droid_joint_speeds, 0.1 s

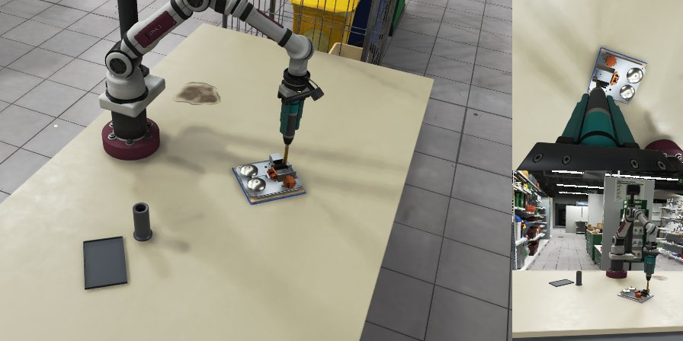R joints -10 39 78 -21 75 -156, 467 80 922, -1 0 -100, -58 -81 0, 33. Camera 786 -1160 1820, -24 73 -64, 93 36 7

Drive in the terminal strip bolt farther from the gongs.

[0.00, 0.00, 0.00, 0.00, 0.00, 0.00, 1.00]
